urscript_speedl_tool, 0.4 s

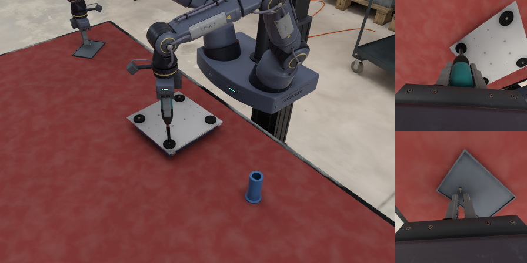R -514 845 1562, 0 100 0, 49 0 -87, 10. L -86 681 861, 0 100 0, -4 0 100, 35. Base. Camera 872, 0 67 74, 100 0 0

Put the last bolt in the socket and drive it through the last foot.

speedl(in_tool([0.008, -0.001, 0.029, 0.00, 0.00, -0.02]), a=5) # right
rq_move(232) # right
speedl(in_tool([-0.002, -0.002, 0.006, 0.00, 0.00, 0.00]), a=5) # left
rq_move(252) # left
set_base([0.000, 0.000, 0.000])
